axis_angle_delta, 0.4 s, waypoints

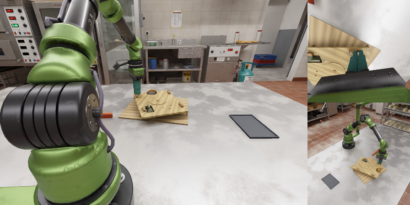R 504 -58 59, 0 0 -100, 92 40 0, 5. Camera -174 -122 314, 90 -2 -43, -3 -100 -1

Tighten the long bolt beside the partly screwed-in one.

position: -0.4 -0.1 0.0; rotation: 0.00 -0.01 -1.00 31.2; gripper: 0.7
